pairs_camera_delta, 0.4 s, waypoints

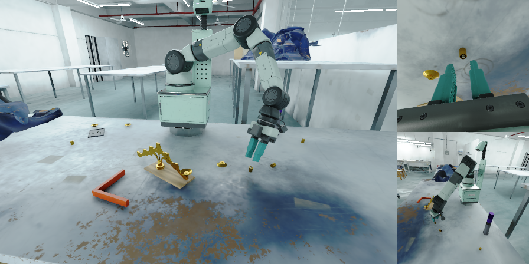R 201 90 705, -32 93 15, 52 31 -80, 26. Camera 401, 0 -93 -36

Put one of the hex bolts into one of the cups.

position x=+16 y=-4 z=+7 rotation rx=-9.8 ry=-5.6 rz=+14.9
